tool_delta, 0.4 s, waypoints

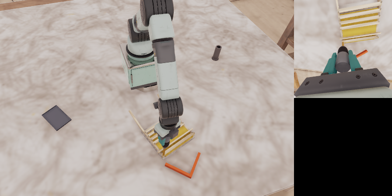R 79 815 431, 0 100 -1, 79 0 61, 36. Camera 1010, 0 78 62, 100 0 0

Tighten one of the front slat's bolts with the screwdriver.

R500496504499500500465
